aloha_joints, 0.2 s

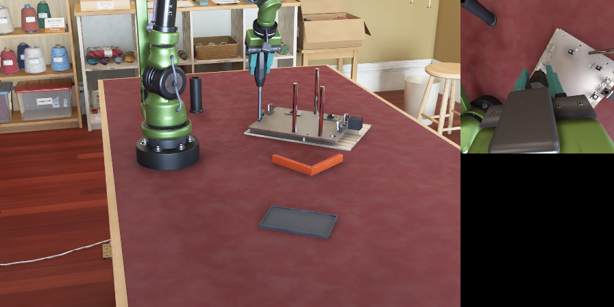R joints -28 2 -11 120 -135 -65 110, 302 177 186, 0 39 -92, 100 -1 -1, 37. Camera -162 -1522 617, 20 91 -37, 98 -22 -1
[-0.489, 0.030, -0.199, 2.089, -2.350, -1.126, 1.913, 0.39]

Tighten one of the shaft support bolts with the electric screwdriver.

[-0.489, 0.031, -0.199, 2.091, -2.350, -1.122, 1.910, 0.22]
